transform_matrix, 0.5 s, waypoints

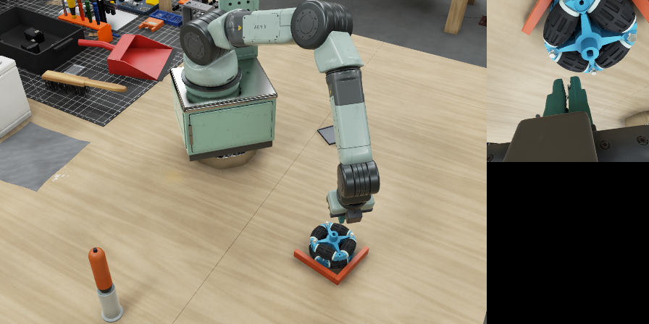R 446 187 107, -36 15 -92, -15 -98 -10, 8. Camera 1254 -290 1082, -72 20 -66, 27 96 0
matrix: 0.919 -0.152 -0.363 0.446 -0.104 -0.983 0.149 0.187 -0.380 -0.099 -0.920 0.107; gripper: 0.008

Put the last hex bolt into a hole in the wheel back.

matrix: 0.808 -0.219 -0.547 0.525 -0.179 -0.976 0.126 0.149 -0.561 -0.004 -0.828 0.089; gripper: 0.005
